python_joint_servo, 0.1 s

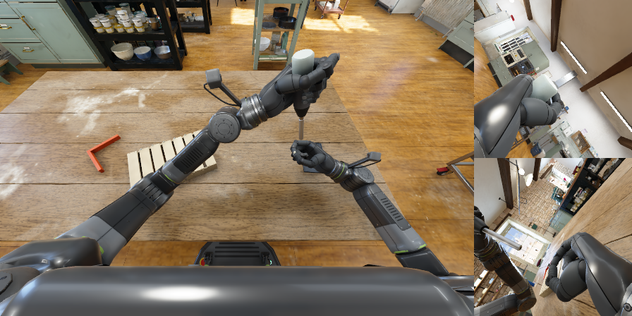R joints -3 43 -7 106 144 -51 -2, 370 -169 920, -24 95 20, 97 24 1, 0, tips 18 41 106, 19 53 107, 7 45 63, -10 43 56, -22 42 51. L joints 45 7 -48 113 84 -16 59, 351 -170 1179, -48 -79 38, -88 42 -23, 0, tips 35 -63 103, 20 -37 69, 6 -35 69, -9 -31 64, -22 -30 63. Torso joints 250. Base. Head 0 53. Camera 103 -2 1325, 53 0 -85, 0 -100 0
right.servo_j([-0.054, 0.751, -0.131, 1.845, 2.506, -0.898, -0.037])
right.gripper.move(0.000)
right.move_thumb(0.018, 0.041, 0.106)
right.move_index(0.019, 0.053, 0.107)
right.move_middle(0.007, 0.045, 0.063)
right.move_ring(-0.010, 0.043, 0.056)
right.move_little(-0.022, 0.042, 0.051)
left.servo_j([0.789, 0.118, -0.841, 1.970, 1.468, -0.274, 1.035])
left.gripper.move(0.000)
left.move_thumb(0.035, -0.063, 0.103)
left.move_index(0.020, -0.037, 0.069)
left.move_middle(0.006, -0.035, 0.069)
left.move_ring(-0.009, -0.031, 0.064)
left.move_little(-0.022, -0.030, 0.063)
torso.move(0.250)
base.move(0.000, 0.000, 0.000)
head.move(0.001, 0.931)

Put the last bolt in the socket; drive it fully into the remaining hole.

right.servo_j([-0.056, 0.731, -0.107, 1.843, 2.478, -0.923, 0.005])
right.move_thumb(0.019, 0.046, 0.102)
right.move_index(0.020, 0.048, 0.105)
right.move_little(-0.021, 0.042, 0.052)
left.servo_j([0.791, 0.119, -0.842, 1.969, 1.474, -0.276, 1.028])
left.move_thumb(0.034, -0.065, 0.102)
left.move_index(0.021, -0.046, 0.057)
left.move_middle(0.005, -0.046, 0.059)
left.move_ring(-0.010, -0.043, 0.054)
left.move_little(-0.022, -0.041, 0.048)
torso.move(0.251)
